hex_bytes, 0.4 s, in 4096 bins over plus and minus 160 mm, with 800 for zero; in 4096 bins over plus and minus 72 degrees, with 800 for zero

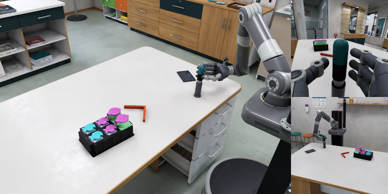R 360 754 1337, -97 0 -26, -26 0 97, 49, tips 0 -38 176, 30 34 178, 0 34 179, -30 35 178. Base. Camera 915, 1 57 82, 100 -1 0

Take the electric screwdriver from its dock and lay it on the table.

800800800800800800CC18008508008007A38008007A68008007A9800800800800
